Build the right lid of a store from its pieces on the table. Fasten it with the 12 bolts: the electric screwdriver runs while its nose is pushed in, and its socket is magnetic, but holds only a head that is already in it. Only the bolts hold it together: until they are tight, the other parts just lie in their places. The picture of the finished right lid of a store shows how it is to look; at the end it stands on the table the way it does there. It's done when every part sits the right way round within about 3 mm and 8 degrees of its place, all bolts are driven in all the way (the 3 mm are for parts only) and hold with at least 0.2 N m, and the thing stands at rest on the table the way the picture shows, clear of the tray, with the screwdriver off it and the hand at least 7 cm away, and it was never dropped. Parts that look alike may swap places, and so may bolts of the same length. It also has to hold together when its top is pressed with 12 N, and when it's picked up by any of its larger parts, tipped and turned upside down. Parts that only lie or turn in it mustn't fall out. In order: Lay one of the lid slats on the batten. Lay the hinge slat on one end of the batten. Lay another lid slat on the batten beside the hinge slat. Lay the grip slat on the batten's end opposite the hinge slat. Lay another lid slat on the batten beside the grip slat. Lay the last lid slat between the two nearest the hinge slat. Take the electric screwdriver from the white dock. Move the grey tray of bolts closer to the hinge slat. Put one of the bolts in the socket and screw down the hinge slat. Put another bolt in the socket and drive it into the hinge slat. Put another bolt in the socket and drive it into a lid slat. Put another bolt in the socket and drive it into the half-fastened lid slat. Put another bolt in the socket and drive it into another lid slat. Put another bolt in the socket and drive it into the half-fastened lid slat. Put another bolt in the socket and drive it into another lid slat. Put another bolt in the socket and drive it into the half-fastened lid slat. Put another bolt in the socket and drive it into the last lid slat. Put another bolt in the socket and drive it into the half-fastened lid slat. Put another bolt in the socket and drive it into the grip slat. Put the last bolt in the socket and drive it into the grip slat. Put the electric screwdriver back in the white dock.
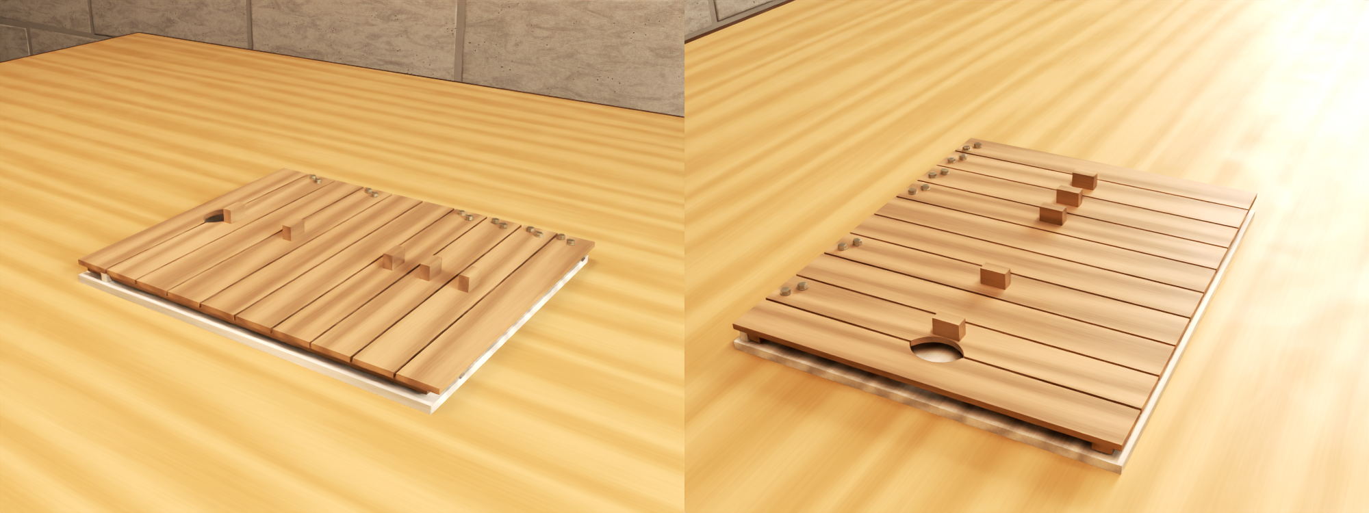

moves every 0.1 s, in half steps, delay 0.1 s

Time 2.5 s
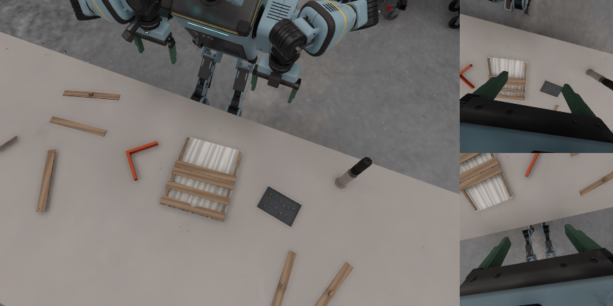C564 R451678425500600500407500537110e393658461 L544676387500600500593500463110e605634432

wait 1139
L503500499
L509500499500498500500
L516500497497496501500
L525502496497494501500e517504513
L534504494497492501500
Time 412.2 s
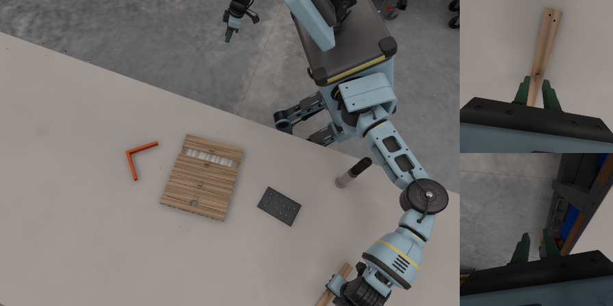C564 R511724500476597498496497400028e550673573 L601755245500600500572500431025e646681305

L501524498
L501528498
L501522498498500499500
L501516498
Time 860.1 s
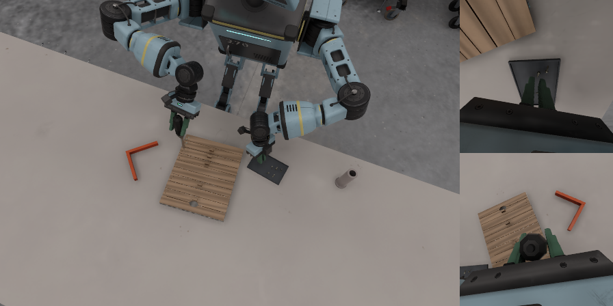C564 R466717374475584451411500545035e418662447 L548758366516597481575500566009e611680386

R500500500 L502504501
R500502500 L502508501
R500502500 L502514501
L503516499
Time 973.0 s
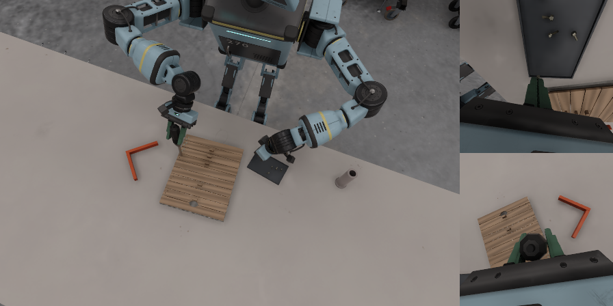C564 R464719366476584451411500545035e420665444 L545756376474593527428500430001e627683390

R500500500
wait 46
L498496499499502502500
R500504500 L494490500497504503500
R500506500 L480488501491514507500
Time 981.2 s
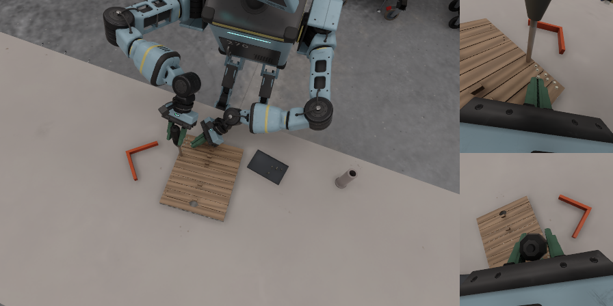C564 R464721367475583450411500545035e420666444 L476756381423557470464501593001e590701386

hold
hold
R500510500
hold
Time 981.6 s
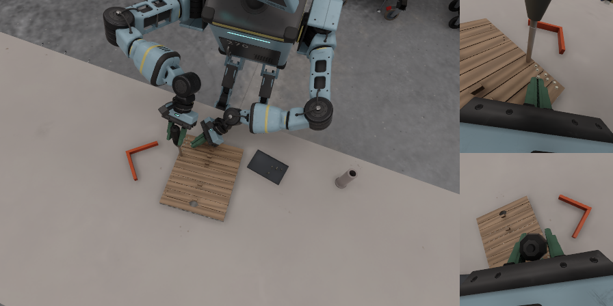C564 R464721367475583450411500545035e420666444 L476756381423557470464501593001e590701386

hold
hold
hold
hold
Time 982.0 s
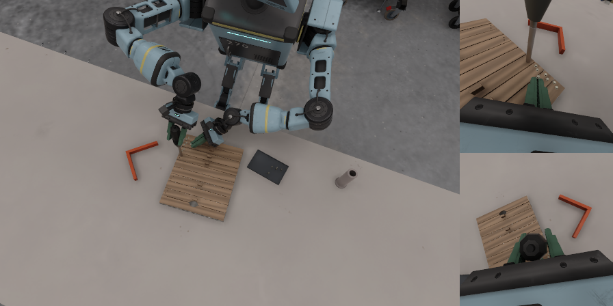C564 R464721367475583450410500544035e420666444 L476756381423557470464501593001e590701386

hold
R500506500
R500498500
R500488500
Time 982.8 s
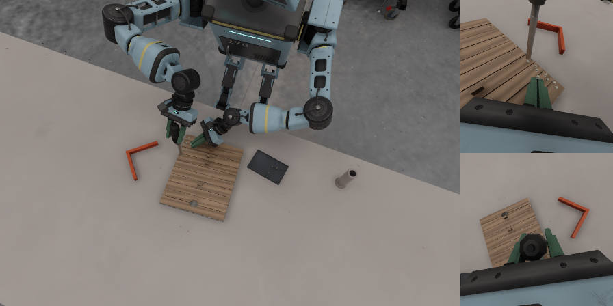C564 R464716367476584451410500545035e420664444 L476756381423557470464501593001e590700387

hold
R500496500
hold
hold
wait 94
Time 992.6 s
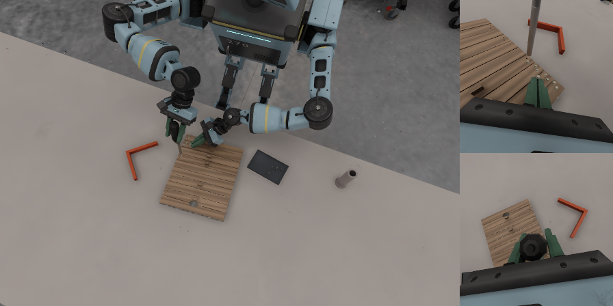C564 R464714367475583451411500545035e420663445 L476756381423557470464501593001e590700387

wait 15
R500496500
R500490500 L503500499
R501482503 L499490497503496499500
R508470507 L492478488502484501500
R516462514 L485472484501474503500
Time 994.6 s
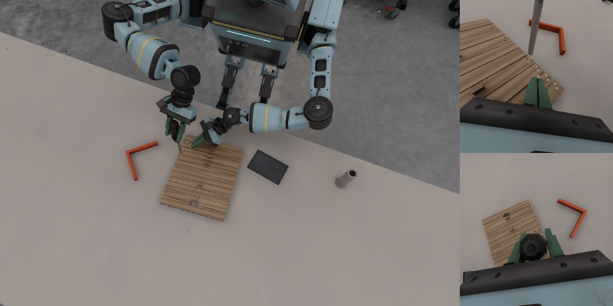C564 R464712367476584451411500545035e420662445 L475755380424557469462500593001e590699386

R525466524 L488478485499478502500
R528478528 L493486491499486502500
R524486522 L496490494
R516492514 L499494497
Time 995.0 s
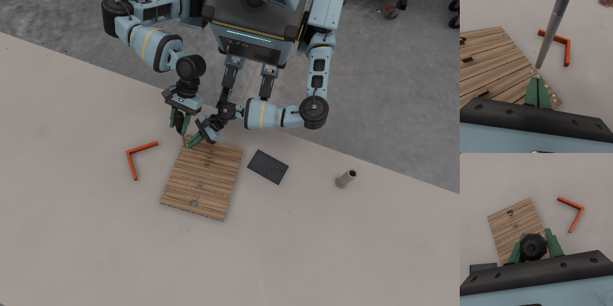C564 R469706372475583451411500545035e421658445 L473751378428556459450499586001e586700387

hold
hold
hold
hold
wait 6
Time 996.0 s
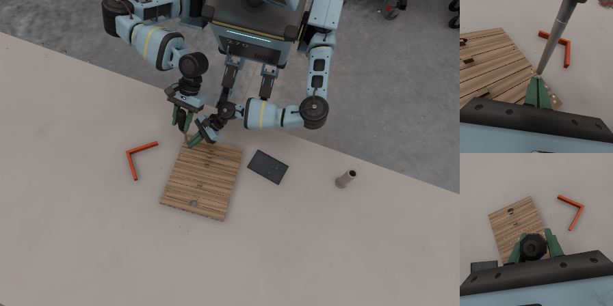C564 R470706373475584451411500545035e421658445 L473750377428556459450499586001e586700387

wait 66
L500496500
L501492498500502500500
L501488498500504500500
L501490498500506500500
L500494500500506500500
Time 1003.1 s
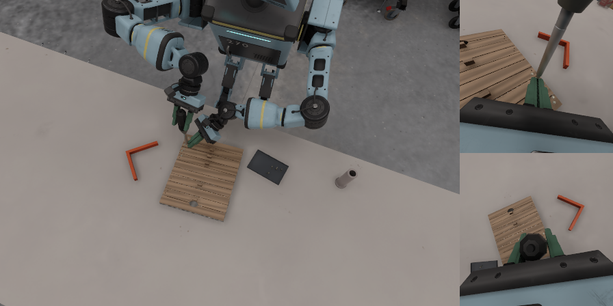C564 R470706373475584451411500545035e421658445 L473749377428556460451499587001e586699387

L500496500
L500496500
hold
L501496503
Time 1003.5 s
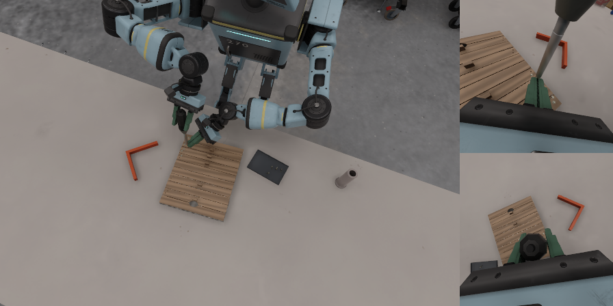C564 R470706373475584451411500545035e421658445 L473748377427556462453499588001e587697386

hold
L500498500
hold
L499498497
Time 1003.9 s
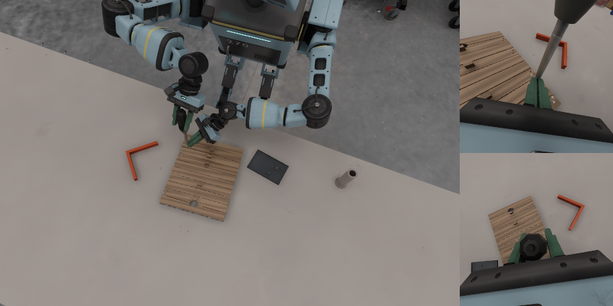C564 R470705373476584451411500545035e421658445 L473747377427556462453499588001e587697386

hold
R501498503
L499500502
hold
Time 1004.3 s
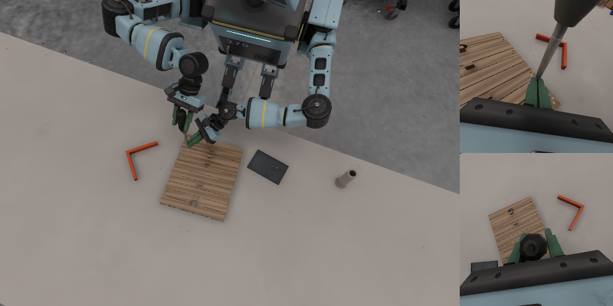C564 R470706373475583450411500545035e421658445 L473747377427556462453499588001e587697386

L499500502
hold
L502500501
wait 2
R500498500 L500500500
hold
L500502500
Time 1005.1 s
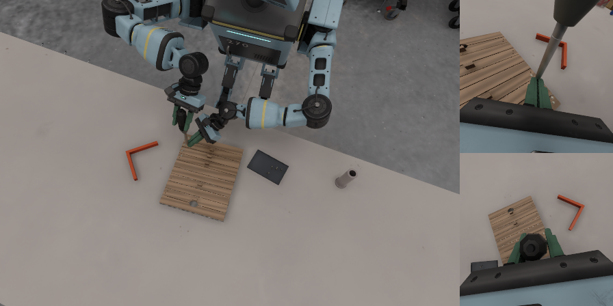C564 R470706373476584451411500545035e421658445 L473747377427556462453499588001e587697386

hold
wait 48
L500502500500500500514
L500502500500500500511
hold
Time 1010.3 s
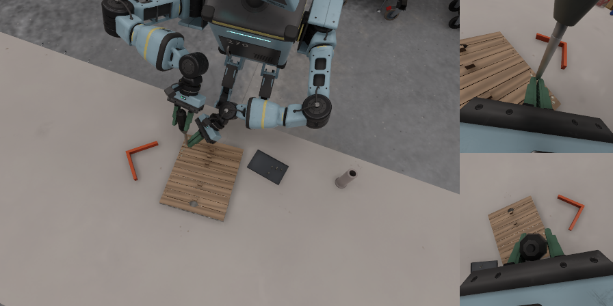C564 R470706373476583451411500545035e421658445 L473748377427556462453499588010e587697386

hold
L504498501
L512500507
L528504510501498498500
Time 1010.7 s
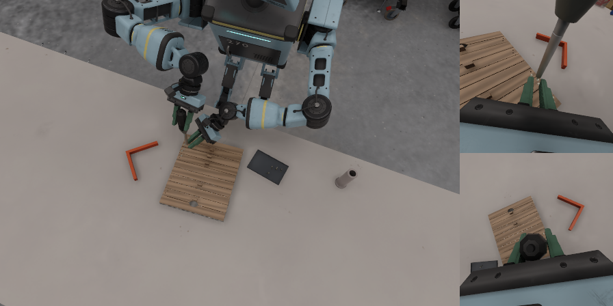C564 R470705373475583451411500545035e421658445 L473748377427556462453499588012e587697386

L546508513502496494500
L564508505504488489500
L583508488508478478500
R496500499 L597510474512470468503
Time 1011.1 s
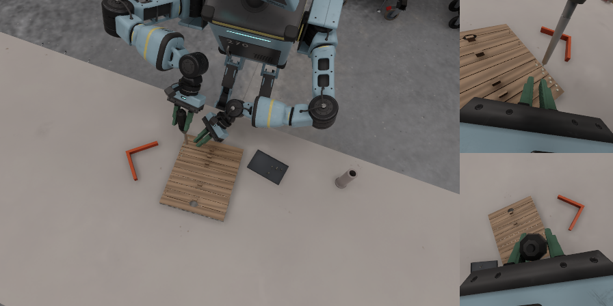C564 R470706373476584451411500545035e421658445 L483749379431560459449500586012e594696386

R490506492 L606508467514468463500
R479514482 L608508468517468461495
R467524468 L609506470521470461500
R464528465 L610508473525474460500
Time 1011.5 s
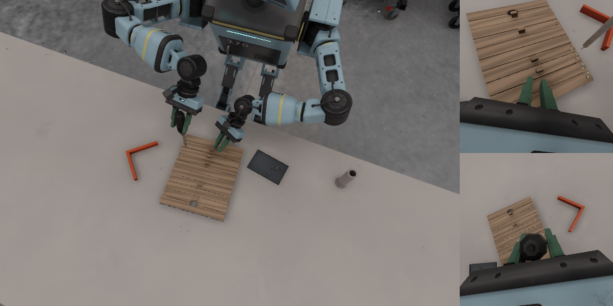C564 R468707371476584451411500545035e421659445 L505751373458578454432506573013e601687385

R470530472 L609506472529478462500
R483526483e498510499 L608506474532482465500
R493522495 L606504478535484468500
R500514500 L606502480539486470500e540484506
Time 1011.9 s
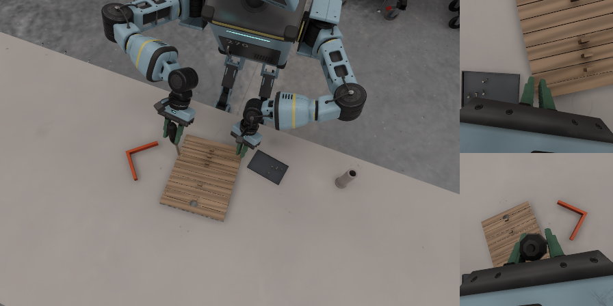C564 R462714365476584451411500545035e420663445 L528752368488594468423512563010e609680385

R500506500 L604498479542490473503
L601500482544494478500
R500496500 L599498481545494483496
L587506485540496485500e519506505
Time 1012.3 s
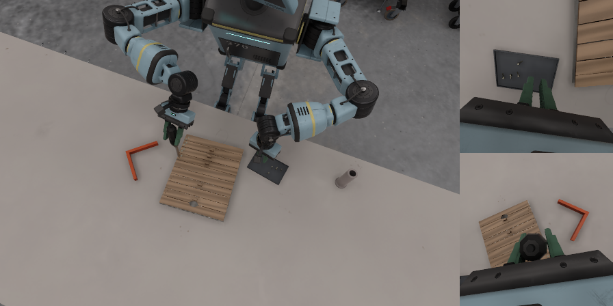C564 R462716364476583451411500545035e420665445 L550752364507600498421507560013e618679387

L562516489529498490500
L536524494518498492500
L518526498
L505520498
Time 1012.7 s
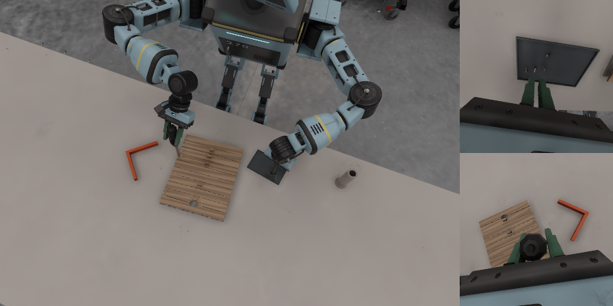C564 R462717365475584451411500545035e420664445 L564755362515597521419500559009e621682388

hold
L500502500
hold
hold
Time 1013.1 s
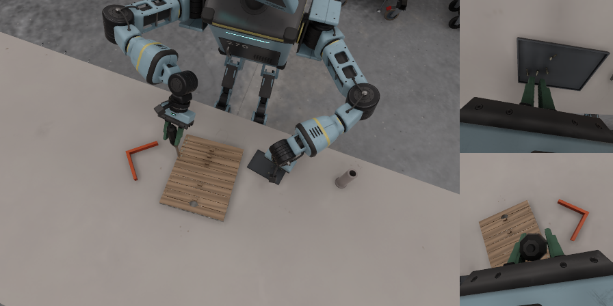C564 R462717365475584451411500545035e420664445 L565758362516596521419500559009e621683388

hold
hold
hold
hold
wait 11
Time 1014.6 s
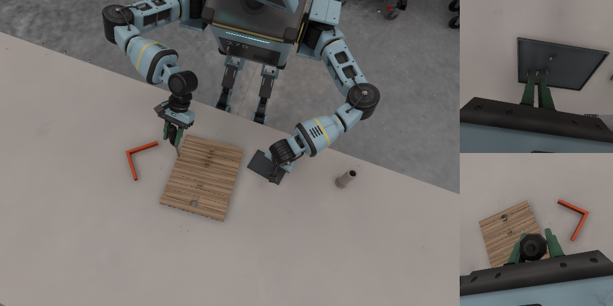C564 R462717365475584451411500545035e420664445 L565758362516596521419500559009e621683388

hold
hold
hold
hold
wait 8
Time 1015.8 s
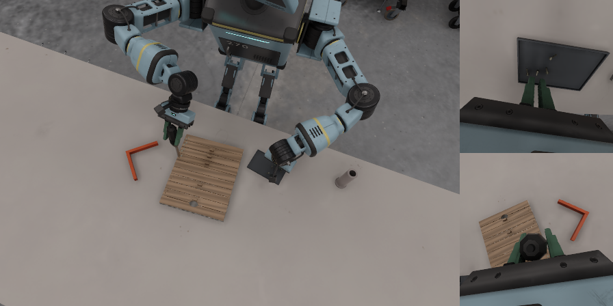C564 R462717365475584451411500545035e420664445 L565758362516596521419500559009e621683388

hold
hold
hold
hold
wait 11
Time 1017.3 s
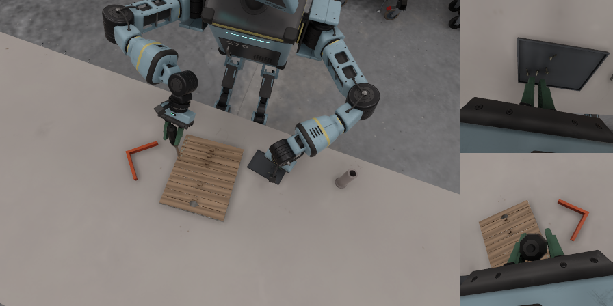C564 R462717365475584451411500545035e420664445 L565758362516596521419500559009e621683388

hold
hold
hold
hold
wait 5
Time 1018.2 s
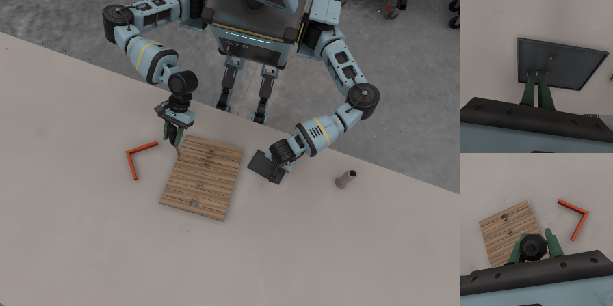C564 R462717365475584451411500545035e420664445 L565758362516596521419500559009e621683388

hold
hold
hold
hold
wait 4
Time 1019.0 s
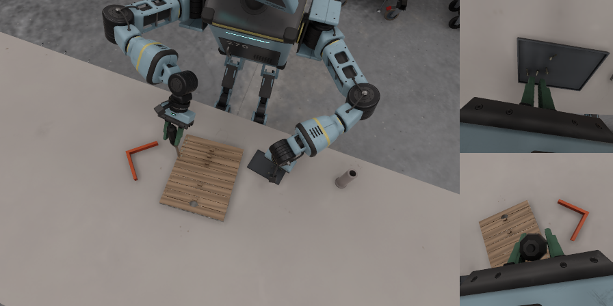C564 R462717365475584451411500545035e420664445 L565758362516596521419500559009e621683388

hold
hold
hold
hold
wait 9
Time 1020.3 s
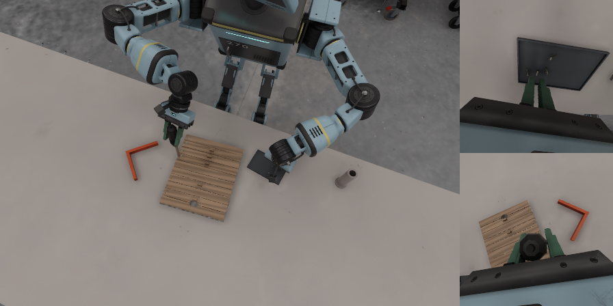C564 R462717365475584451411500545035e420664445 L565758362516596521419500559009e621683388

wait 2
R500500500 L500502500500496500500
R500502500 L500506500500492500500
R500502500 L500510500499490502500
L500512500499488502500
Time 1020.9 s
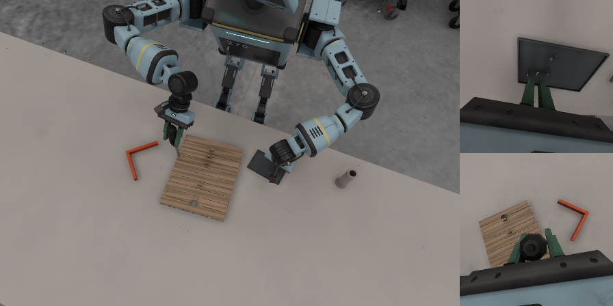C564 R462717364475584451411500545035e420665445 L565759362515596522418500557009e621683388

R501500503 L500512500
L500512500
R500500500 L499510502
R500500500 L500508500
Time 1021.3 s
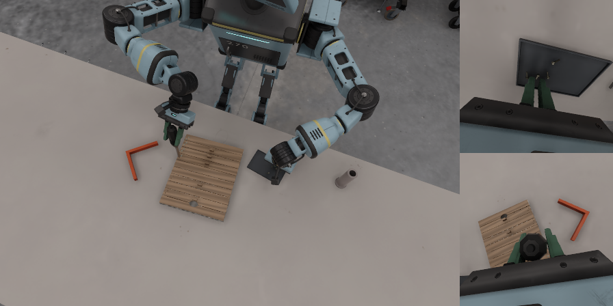C564 R462717365475584451411500545035e420665445 L565761362513597522415500552009e621685388

L500504500
hold
R500500500
hold
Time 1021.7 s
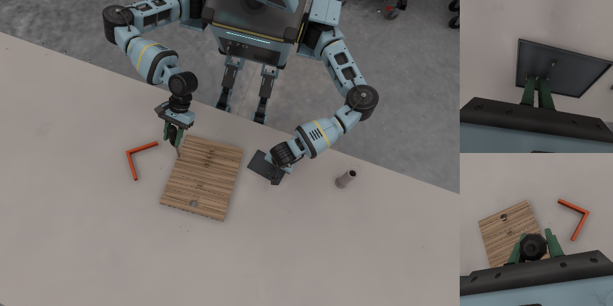C564 R462718365476583451411500545035e420665445 L565762362513597522415500552009e621685388

hold
hold
R500500500
L500504500500500500491
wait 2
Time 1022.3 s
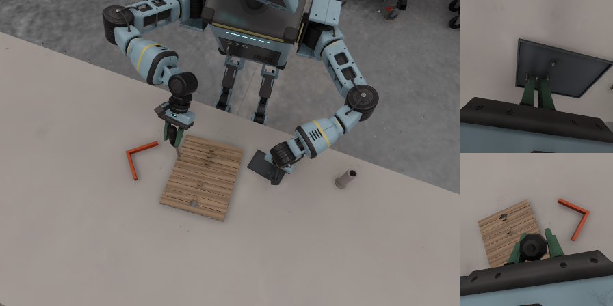C564 R462718365476583451411500545035e420665445 L565762362513597522415500552005e621685388

hold
L500500500
L500492500
L500480500
L499474502
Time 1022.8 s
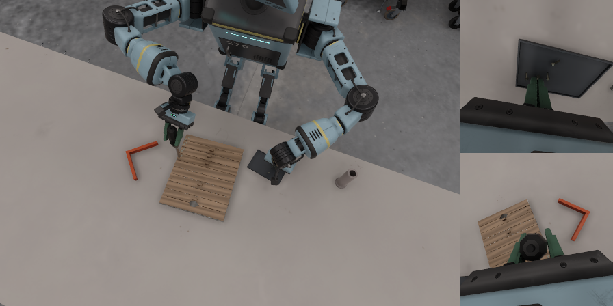C564 R462718364476584451411500545035e419665445 L565761362513597522415500552001e621685388

L499476502e502482501
R502498501 L500486500
hold
hold
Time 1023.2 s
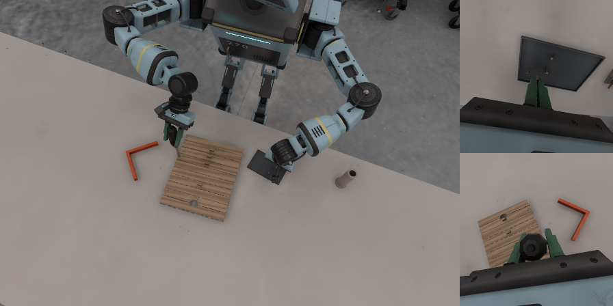C564 R462718365476584451411500545035e420665444 L565757362513597522415500552001e621682388

hold
hold
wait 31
R500500500 L496492500499500502500
R500502500 L486486503496500505500
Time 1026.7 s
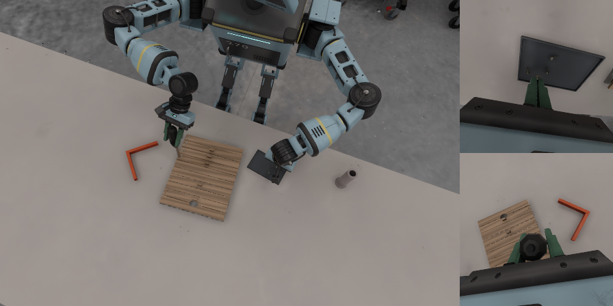C564 R462718365475584451411500545035e420665444 L565757362513597522415500552001e621682388

R500504500 L459490506489504513500
R499504502 L430496510483508522500
R499504502 L406498512477510528500e484500496
R500506500 L394500514474510531500
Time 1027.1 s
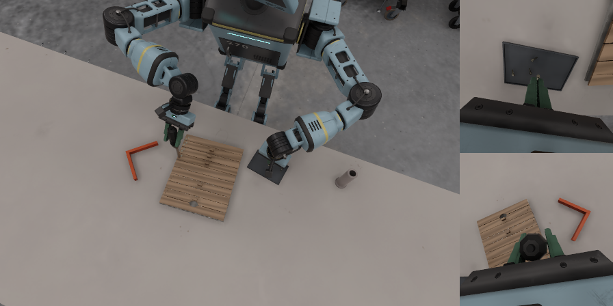C564 R462719364476583451411500545035e420666444 L554755363503599512417495556001e621682388

R500510500 L387500516473512533500
R500512500 L389502516473512533500e470510493
R500510500 L387498516471510532500
R500510500 L387494516469510531500
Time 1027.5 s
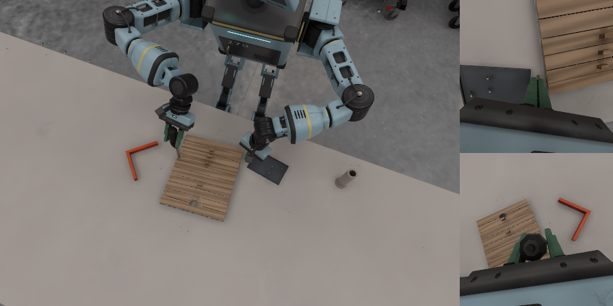C564 R462720365475583451411500545035e420666444 L530755366480598492424490564001e615683386

L389494516467510531500
L390494515467510531500
L391494513467510531500e444524496
R498510499 L391494513465510530500
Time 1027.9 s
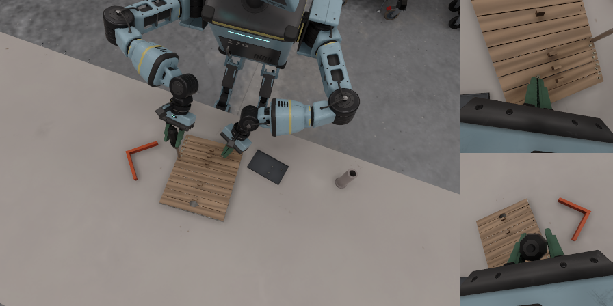C564 R462720365475583451411500545035e420666444 L506753369459587472431490572001e605687385

L392492515464508527500
L394490514465506525500
R500510500 L407492510470506523500
L424498508473506520500
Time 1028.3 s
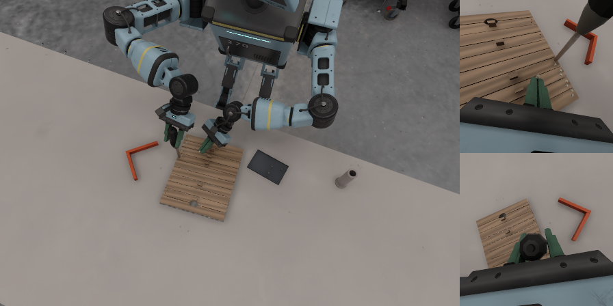C564 R462720365475583451411500545035e420666444 L483752372442568456437496578001e591695385

L452510503482502513500
L474520501491500507500
L489524500
L498524499
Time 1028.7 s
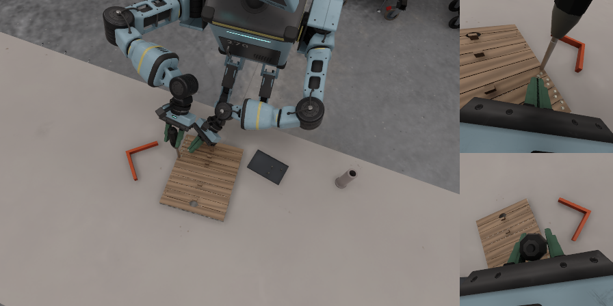C564 R462720365475583451411500545035e420666444 L474754373436558450439500579001e583703388

L501518498
L501510498
hold
hold
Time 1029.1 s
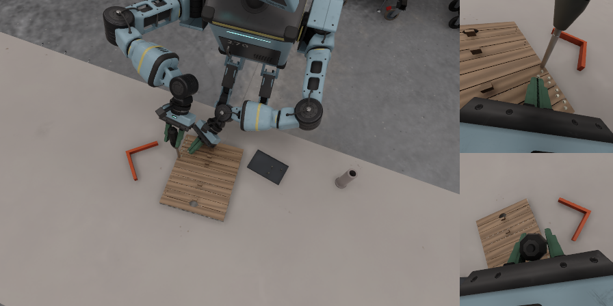C564 R462720365475583451411500545035e420666444 L474756373435557450439500579001e583705388

hold
R500510500
hold
hold
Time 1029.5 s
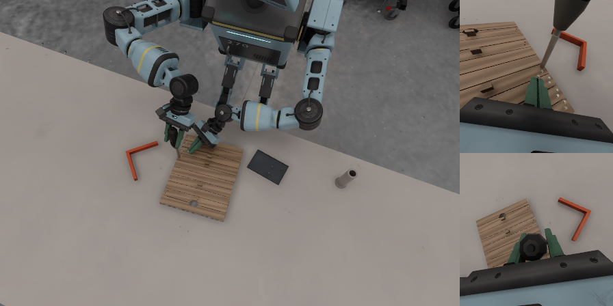C564 R462720365475583451411500545035e420666444 L474756373435557450439500579001e583705388

hold
hold
hold
hold
